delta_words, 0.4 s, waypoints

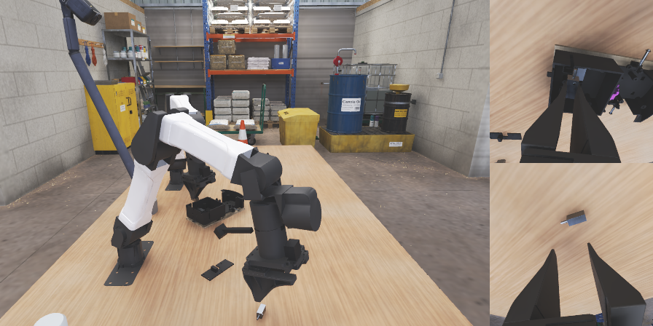R 31 425 509, 18 98 -9, 50 -1 87, 40. L -176 409 957, 10 99 -1, 69 -7 72, 12. Camera 498, 0 30 96, 100 1 0

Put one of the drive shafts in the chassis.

R right 0 tipaway 0 L right 1 down 14 away 3 tipaway 1 tipleft 1 close 4
